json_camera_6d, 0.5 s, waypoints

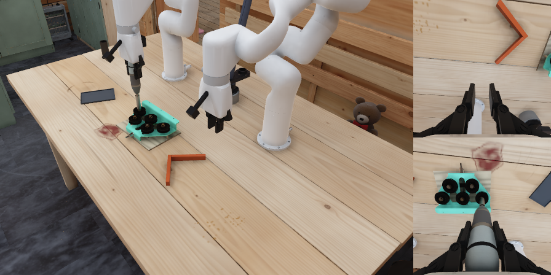R -267 -248 1268, 0 79 62, -70 -44 57, 36. L 28 -46 1063, 0 78 62, -69 -45 57, 24. Camera 810, 0 -79 -62
{"right": {"position": [-0.267, -0.248, 1.268], "rotation": [-0.719, 0.428, -0.548, -0.695, -0.443, 0.566], "gripper": 0.036}, "left": {"position": [0.028, -0.046, 1.063], "rotation": [-0.721, 0.433, -0.541, -0.693, -0.446, 0.567], "gripper": 0.024}}

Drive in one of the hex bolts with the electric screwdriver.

{"right": {"position": [-0.265, -0.243, 1.273], "rotation": [-0.719, 0.431, -0.546, -0.695, -0.448, 0.562], "gripper": 0.000}, "left": {"position": [0.028, -0.046, 1.063], "rotation": [-0.721, 0.433, -0.541, -0.693, -0.446, 0.566], "gripper": 0.024}}
